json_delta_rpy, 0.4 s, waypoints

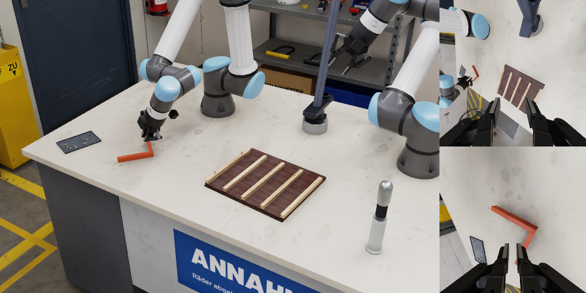R 497 -443 94, -11 -52 -85, 34 78 -52, 12. L 209 143 386, 13 -48 -87, -23 84 -50, 42. Camera 1658 630 1026, -71 -46 -54, -54 84 -2

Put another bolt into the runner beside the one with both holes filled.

{"right": {"position": {"x": 0.0, "y": -54.5, "z": -0.4}, "rotation": {"roll": 2.1, "pitch": -8.3, "yaw": -15.8}}}
